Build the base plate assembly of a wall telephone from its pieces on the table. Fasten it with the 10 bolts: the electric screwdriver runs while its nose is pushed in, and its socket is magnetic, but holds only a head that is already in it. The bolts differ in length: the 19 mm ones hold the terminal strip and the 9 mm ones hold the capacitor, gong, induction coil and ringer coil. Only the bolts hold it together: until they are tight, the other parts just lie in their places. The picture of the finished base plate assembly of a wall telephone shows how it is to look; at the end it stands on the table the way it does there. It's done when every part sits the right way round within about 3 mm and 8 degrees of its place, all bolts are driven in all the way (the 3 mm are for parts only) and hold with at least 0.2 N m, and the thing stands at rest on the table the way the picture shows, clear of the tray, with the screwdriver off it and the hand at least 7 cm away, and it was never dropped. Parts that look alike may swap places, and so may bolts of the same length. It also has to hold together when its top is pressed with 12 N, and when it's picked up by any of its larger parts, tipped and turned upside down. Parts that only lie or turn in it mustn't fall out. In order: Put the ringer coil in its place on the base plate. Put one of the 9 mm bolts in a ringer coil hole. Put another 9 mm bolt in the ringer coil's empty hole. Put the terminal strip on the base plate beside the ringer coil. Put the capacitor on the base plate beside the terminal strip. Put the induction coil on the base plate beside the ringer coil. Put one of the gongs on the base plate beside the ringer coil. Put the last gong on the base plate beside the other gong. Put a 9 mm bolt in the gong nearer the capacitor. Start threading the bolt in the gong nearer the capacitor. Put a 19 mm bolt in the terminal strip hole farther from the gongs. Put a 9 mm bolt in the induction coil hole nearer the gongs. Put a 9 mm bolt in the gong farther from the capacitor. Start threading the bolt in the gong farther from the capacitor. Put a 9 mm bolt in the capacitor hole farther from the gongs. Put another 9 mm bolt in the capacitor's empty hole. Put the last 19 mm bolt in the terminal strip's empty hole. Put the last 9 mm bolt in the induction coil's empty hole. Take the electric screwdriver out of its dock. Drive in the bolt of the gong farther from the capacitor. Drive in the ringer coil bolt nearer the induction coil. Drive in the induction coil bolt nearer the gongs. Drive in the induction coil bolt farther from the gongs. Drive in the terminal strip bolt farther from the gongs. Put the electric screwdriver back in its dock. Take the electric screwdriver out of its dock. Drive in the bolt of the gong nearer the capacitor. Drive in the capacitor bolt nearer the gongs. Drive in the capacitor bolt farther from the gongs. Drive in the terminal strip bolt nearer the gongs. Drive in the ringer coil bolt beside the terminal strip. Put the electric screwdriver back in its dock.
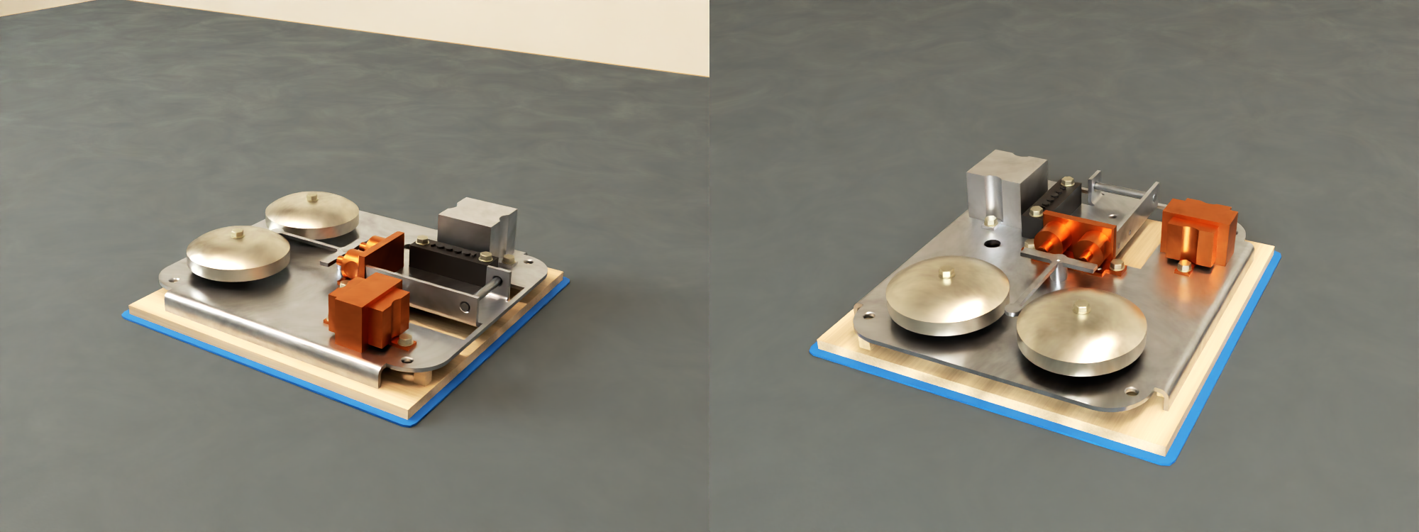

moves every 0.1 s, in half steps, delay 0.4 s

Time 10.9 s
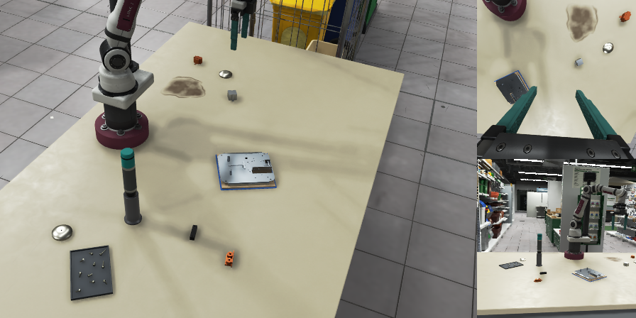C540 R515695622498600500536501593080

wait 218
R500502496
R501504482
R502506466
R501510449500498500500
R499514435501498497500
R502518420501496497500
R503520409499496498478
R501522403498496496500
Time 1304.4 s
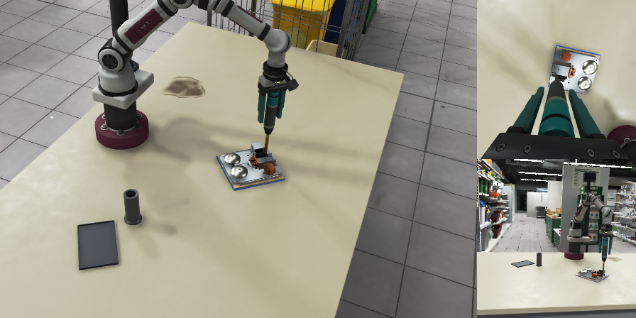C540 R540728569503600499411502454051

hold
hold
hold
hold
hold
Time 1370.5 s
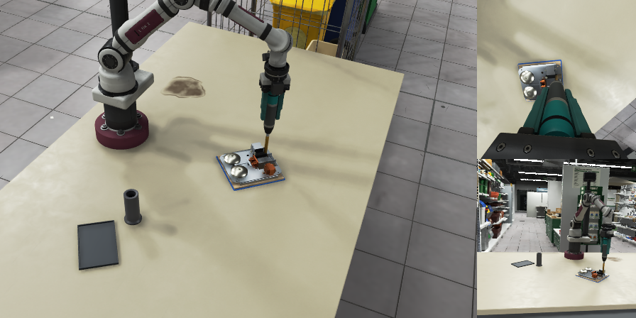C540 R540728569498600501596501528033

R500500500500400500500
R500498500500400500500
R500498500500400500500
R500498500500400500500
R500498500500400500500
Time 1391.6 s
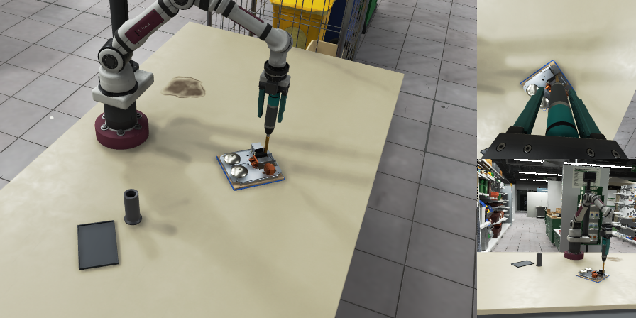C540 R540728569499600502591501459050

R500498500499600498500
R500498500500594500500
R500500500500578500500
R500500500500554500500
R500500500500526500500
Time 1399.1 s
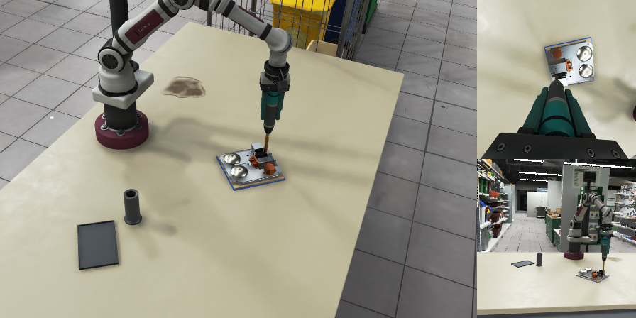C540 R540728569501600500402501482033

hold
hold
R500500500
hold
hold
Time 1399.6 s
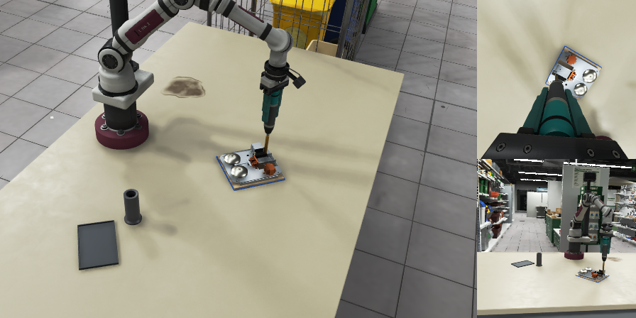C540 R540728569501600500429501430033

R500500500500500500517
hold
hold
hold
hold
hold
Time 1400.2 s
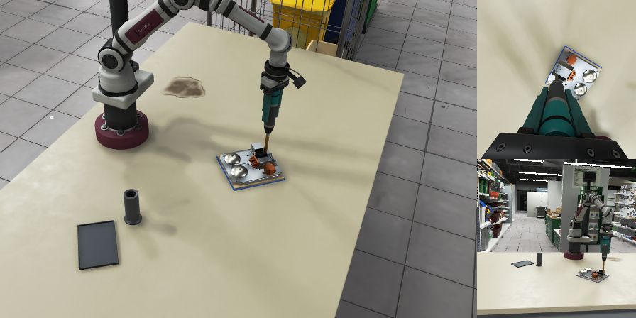C540 R540728569501600500429501430034

hold
R500500500500516500500
R500500500500540500500
R500500500500566500500
R500500500500588500500
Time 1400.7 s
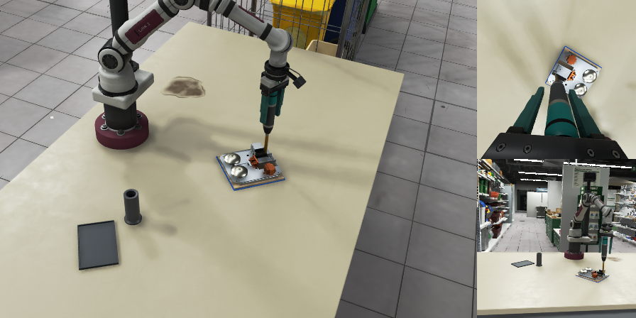C540 R540728569501600500429501430050

R500500500500598500500
R500500500500600500500
R500500500500600500500
R500500500500600500500
R500500500500600500500
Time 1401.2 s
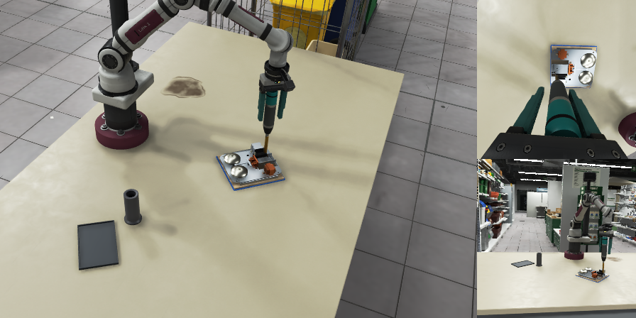C540 R540728569501600500402501479050

R500500500500600500500
R500500500500600500500
R500500500500600500500
R500500500500600500500
R500500500500600500500
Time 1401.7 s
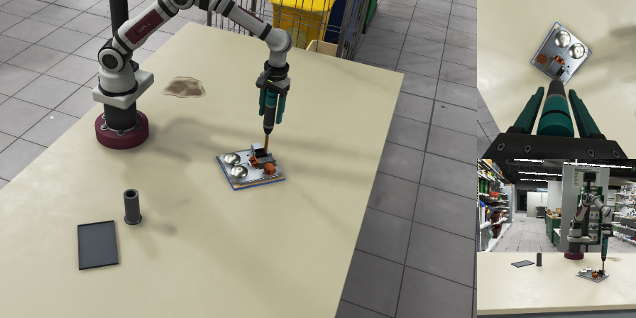C540 R540728569500600499427501568050

R498500501500600500500
R498498501502600499500
R501498502502600499500
R500500500500600500500
R500502500500600500500
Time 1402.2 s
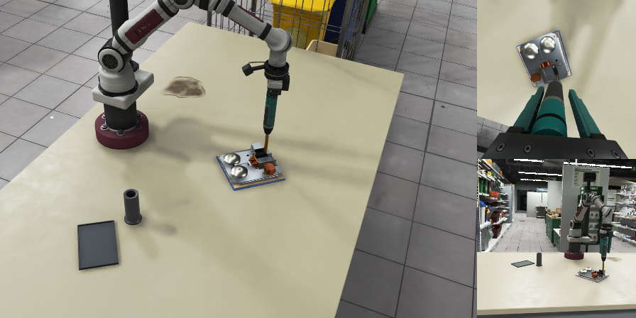C540 R540728568499600499514501599050

R500502500502600499500
R500500500502600499500
R499498498500600500500
R500500500500600500500
R501500502500600500500
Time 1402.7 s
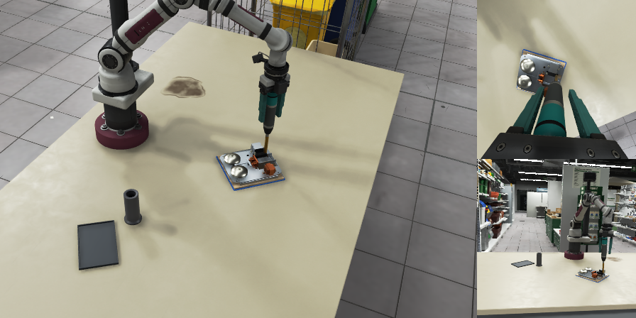C540 R540728568499600500589501545050

R500500500500600500500
R499500498500600500500
R500500500499600498500
R502500499499600498500
R500500500500600500500
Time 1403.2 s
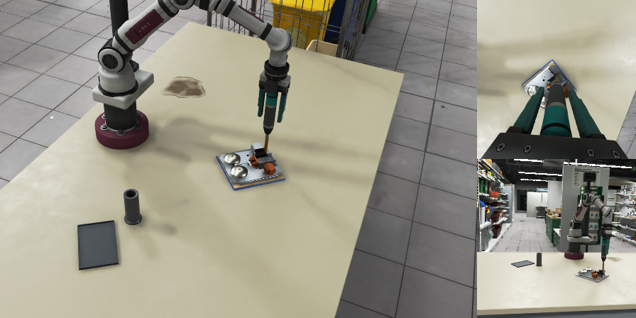C540 R539727569499600501588501453050

R498500501500600500500
R500500500499588498500
R500500500499572498500
R500500500500548500500
hold
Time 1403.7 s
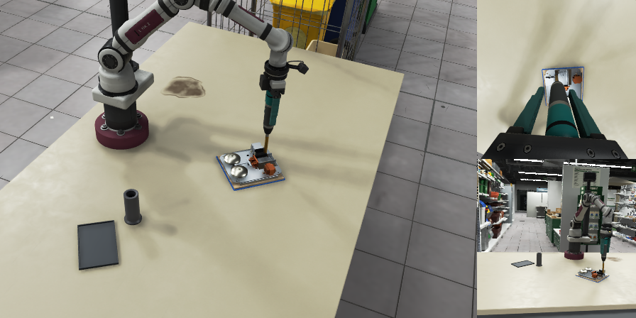C540 R539728569500600501512501401050

R500500500500504500500
hold
hold
hold
hold
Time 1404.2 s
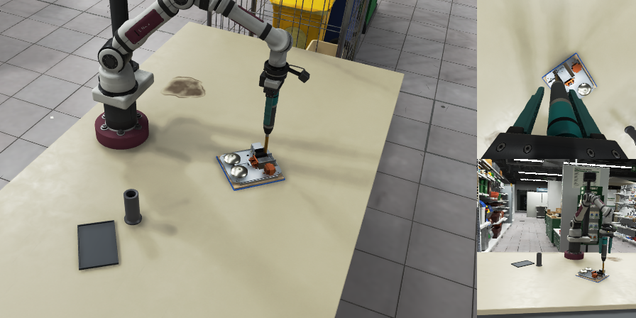C540 R540728569501600500466501406050

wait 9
R500500500500500500497
R498500496502500499508
R497500493505500498500
R499500494505500498497
hold
R500500500
R500500500500500500508
R500500500500500500497
hold
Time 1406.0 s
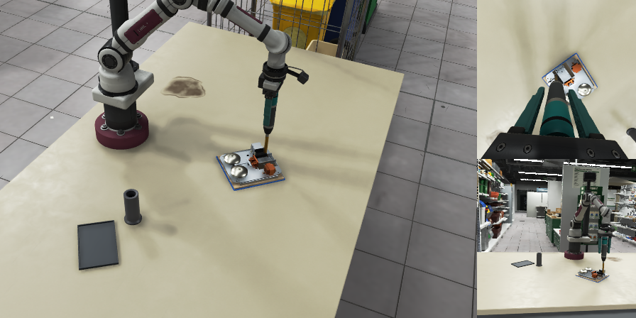C540 R539728568503600503466504406048

hold
R500498500500500500497
hold
R500500500500500500497
hold
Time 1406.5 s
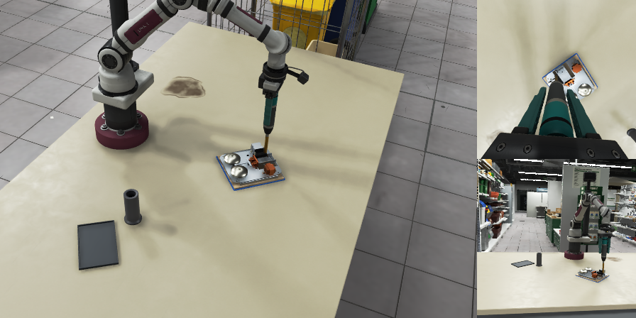C540 R539728568503600503466504406042

R500500500500500500497
hold
R500500500500500500497
hold
hold
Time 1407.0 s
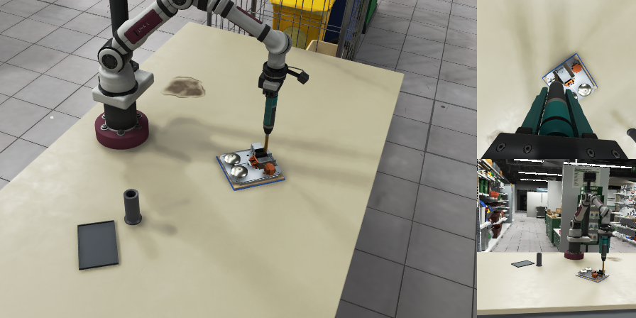C540 R539727568503600503466504406036

R501500502498500501496
R502500505495500502508
R502500505
hold
R500500500500484500500
R500500500500458500500
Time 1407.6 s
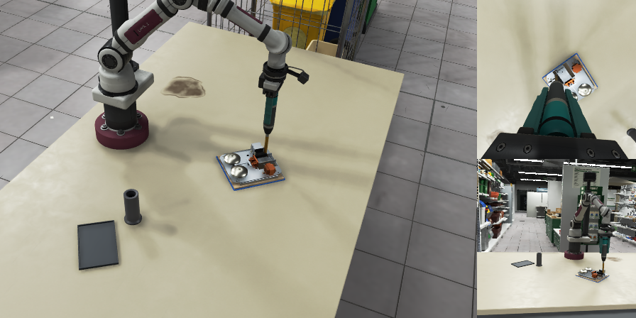C540 R539727568502600503466504406033

R500500500498434501500
R500502500498414501500
R500502500500404500500
R499500498500400500500
R499500498500400500500
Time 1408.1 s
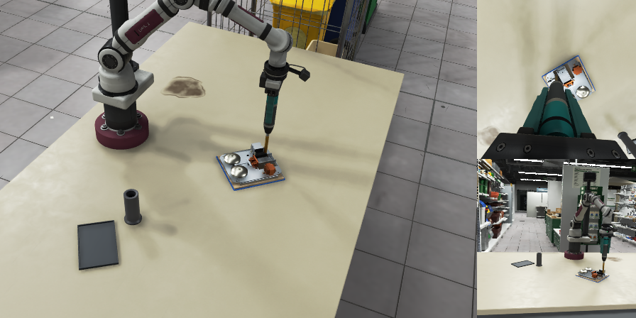C540 R540727569501600501481502402033

R500500500498400501500
R500500500498400501500
R502500499498400501500
R502500499498400501500
R502502499500400500500
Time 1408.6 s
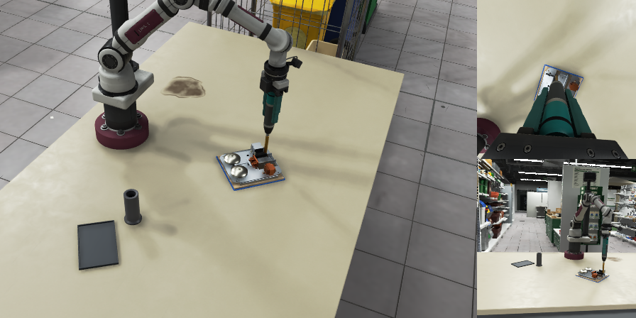C540 R540727569500600502565501424033

R502502499500400500500
R500502500499400498500
R500502500499398498500
R500500500499398498500
R500500500499400498500
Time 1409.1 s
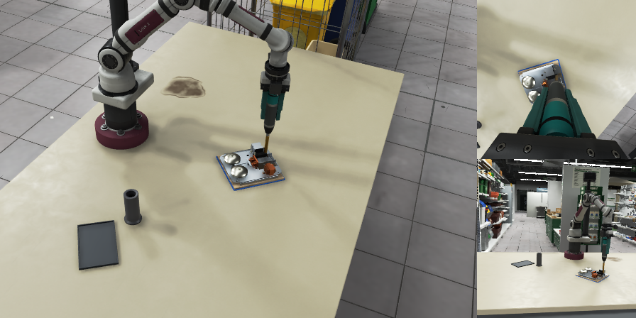C540 R540727568498600502600501509033

R500500500500400500500
R500498500500400500500
R501498502500400500500
R501498502500400500500
R500500500500400500500
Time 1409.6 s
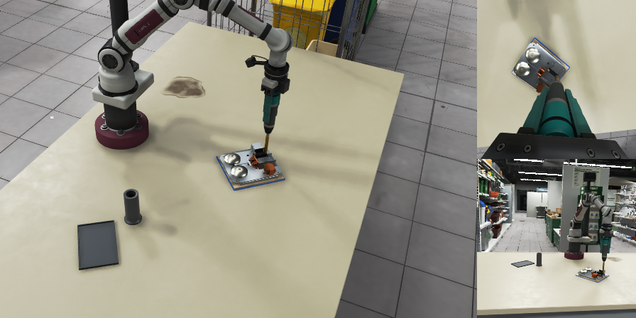C540 R540727568499600500549501587033

R500500500500400500500
R500500500500400500500
R500500500500400500500
R500500500500400500500
R500500500500400500500
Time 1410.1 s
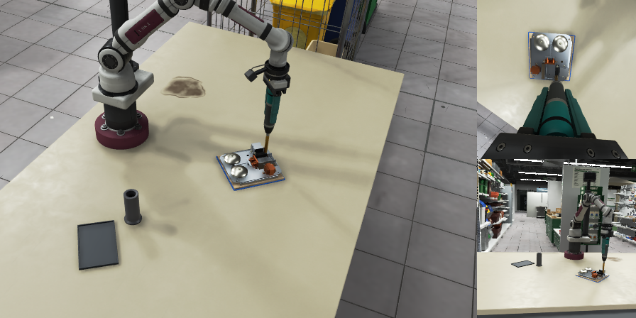C540 R540727569499600499457501590033

R498500501500400500500
R498500501500400500500
R499500498500400500500
R499500498500410500500
R500500500500428500500
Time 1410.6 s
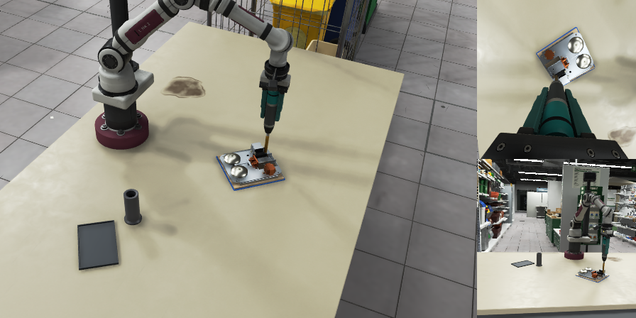C540 R540727569501600499401501517033

R500500500500454500500
R500500500500480500500
hold
hold
hold
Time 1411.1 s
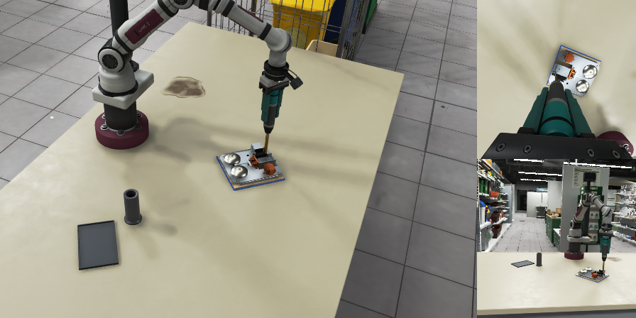C540 R540727569502600500423501436033

hold
hold
R500502500500500500517
hold
hold
hold
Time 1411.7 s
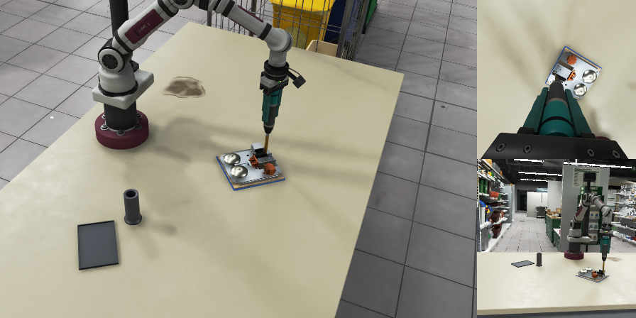C540 R540727569502600500429501429033

hold
hold
R500500500500502500500
R500500500500520500500
R500500500500546500500
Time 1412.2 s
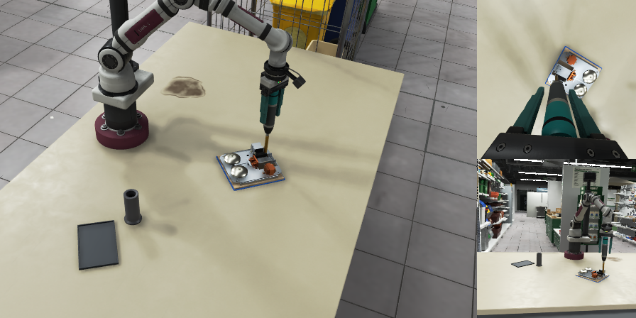C540 R540728569502600500429501429050

R500500500500572500500
R503500501500590500500
R503500501500598500500
R500500500500600500500
R498500501500600500500
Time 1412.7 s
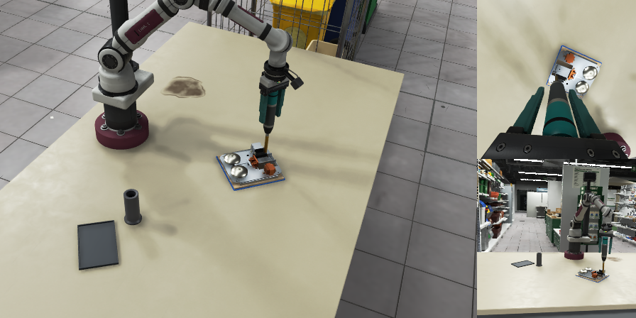C540 R540728569502600500418501443050

R500500500500600500500
R500500500500600500500
R500500500500600500500
R500498500500600500500
R500498500502600499500
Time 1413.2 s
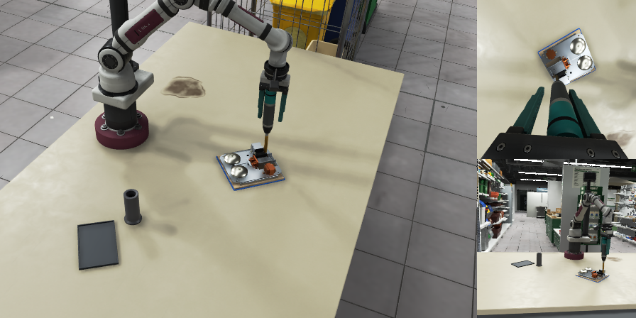C540 R540728569501600499402501521050

R500500500502600499500
R500500500500600500500
R500500500500600500500
R498500501500600500500
R498500501500600500500
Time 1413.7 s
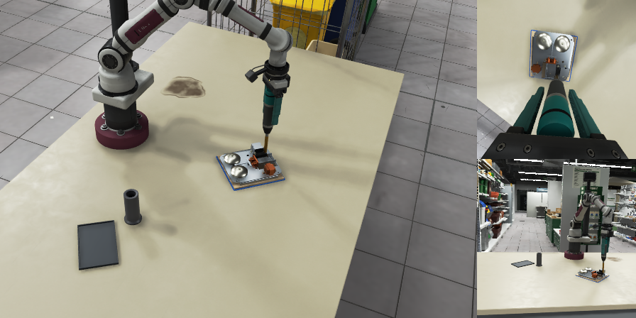C540 R540727569500600499470501595050

R500500500502600499500
R503500501502600499500
R501500502500600500500
R500500500500600500500
R500500500500600500500
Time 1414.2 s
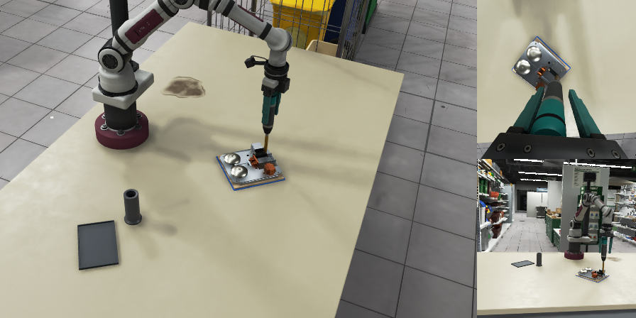C540 R540727568499600499561502579050

R500500500500600500500
R500500500499600498500
R499500498499600498500
R499500498502600499500
R500500500502600499500
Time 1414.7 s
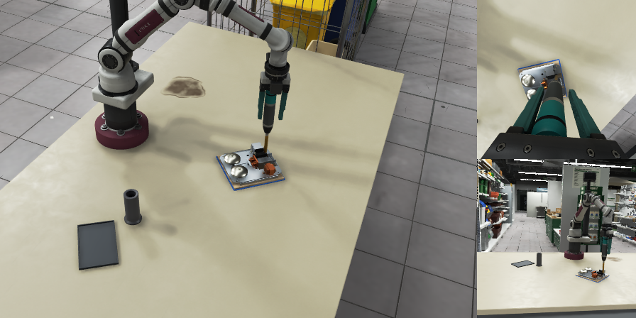C540 R540727569499600501600502496050

R500500500500600500500
R500498500500600500500
R499498498500600500500
R499500498500586500500
R500500500499568498500
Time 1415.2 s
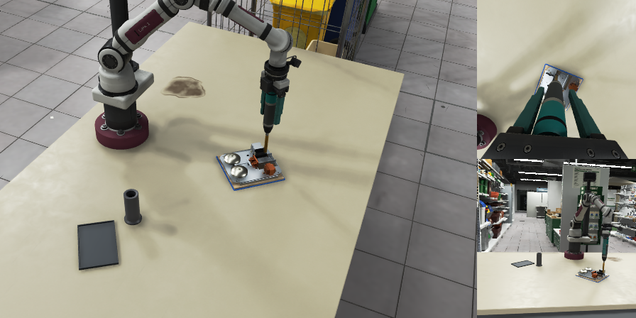C540 R540727569500600502554502416050

R500500500500542500500
hold
hold
hold
hold
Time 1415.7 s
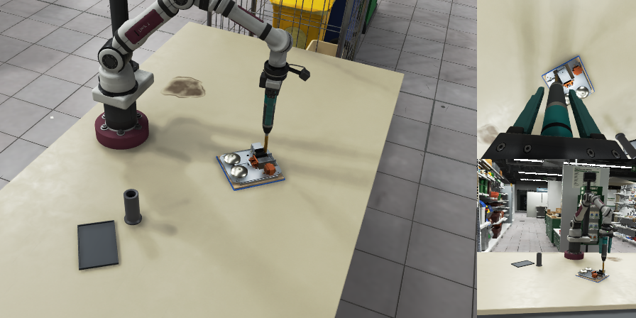C540 R540727569502600501473502404050

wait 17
R497500499499500498497
R495500498500500496508
R495500498502500495500
R497500499503500497497
hold
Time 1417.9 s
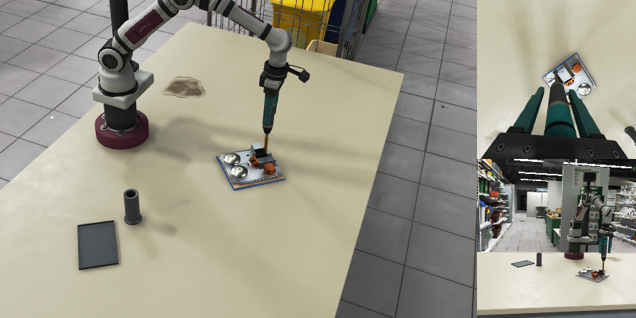C540 R540727569501600501467502406050

hold
R500500500500500500497
hold
R500500500500500500497
hold
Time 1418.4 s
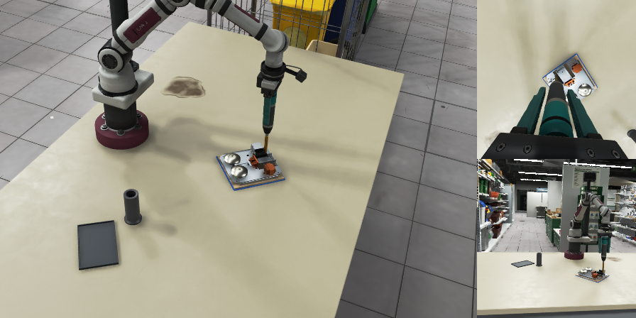C540 R539727568505600502467504406044

R500500500500500500497
hold
R500500500500500500497
hold
R500500500500500500497
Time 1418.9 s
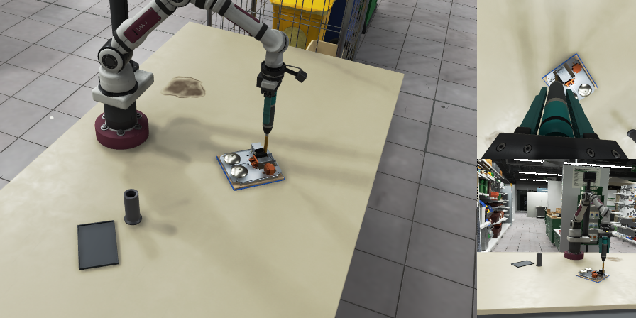C540 R539727568505600502467504406035

hold
R501500502499500503500
R504500505498500505508
R507500506498500505500
hold
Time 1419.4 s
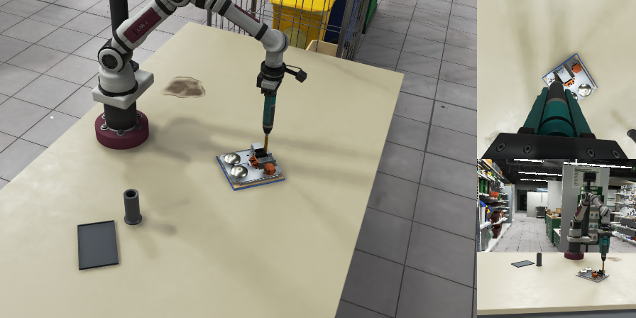C540 R539727568505600502467504406033

R501500502501492502500
R500500500500468500500
R500500500500440500500
R500500500501418502500
R498500501500406500500
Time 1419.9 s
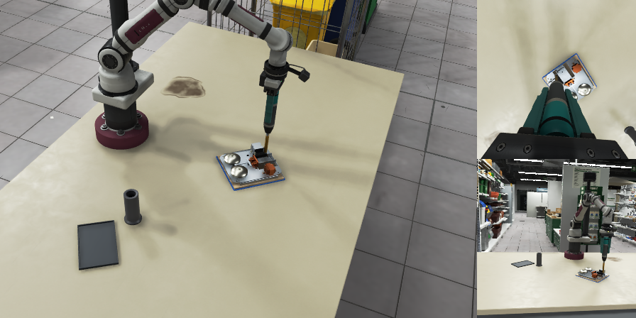C540 R540727569502600500467501405033

R498500501500402500500
R500500500501400502500
R500500500501400502500
R498500501500400500500
R500500500500400500500
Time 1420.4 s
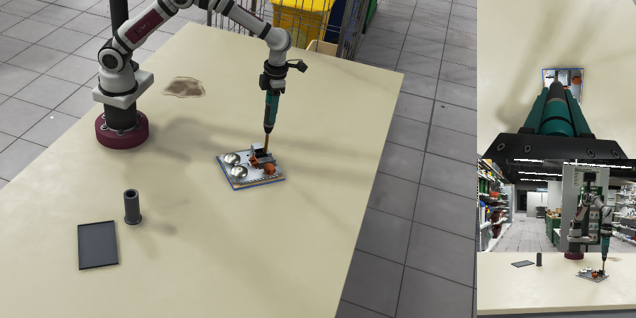C540 R539727569501600501535500406033

R500500500501400502500
R500500500501400502500
R500500500500400500500
R500500500500400500500
R500500500500400500500
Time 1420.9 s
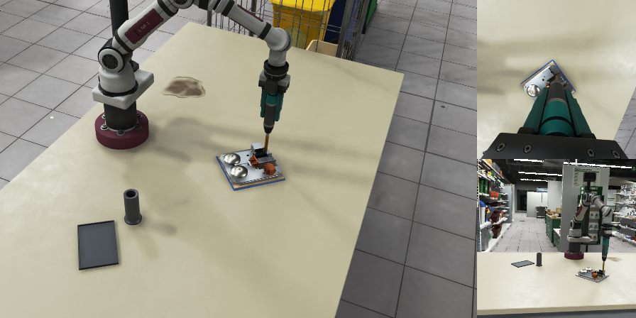C540 R540727569499600501597501475033

R500500500500400500500
R500500500500400500500
R500500500500400500500
R501500502500402500500
R501500502500402500500
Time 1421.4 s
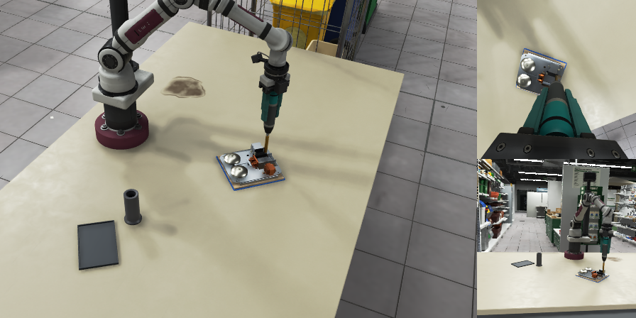C540 R540727569499600500576501565033

R500500500500400500500
R500500500502400499500
R503500501502400499500
R503500501500400500500
R503500501500400500500
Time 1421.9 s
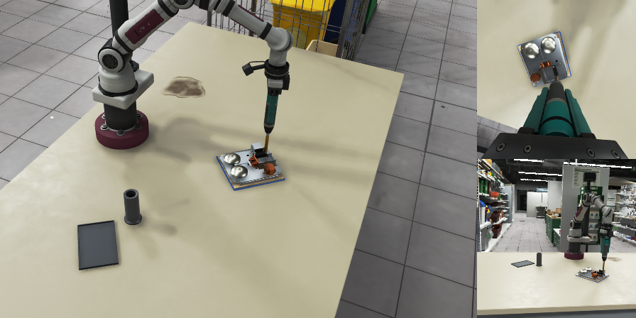C540 R540727569499600498491501600033

R502500499502400499500
R500502500502400499500
R500502500502400499500
R500502500502400499500
R500502500500400500500
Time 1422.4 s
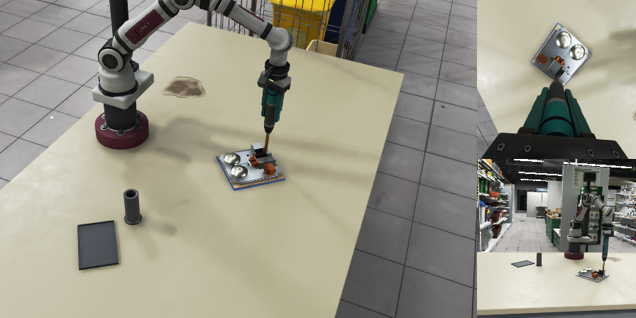C540 R540727569500600498414501550033

R501502502500406500500
R500502500500422500500
R500502500502446499500
R500502500502474499500
R501502502500492500500
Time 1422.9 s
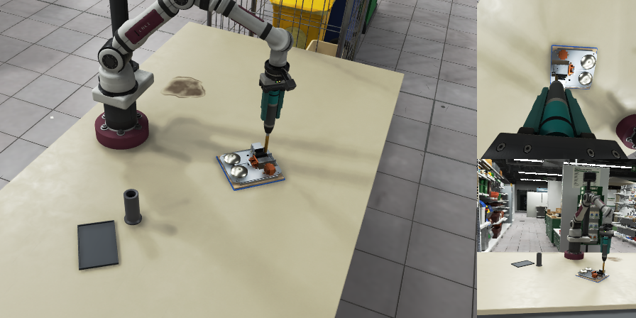C540 R540727569501600499409501459033

hold
hold
hold
hold
hold
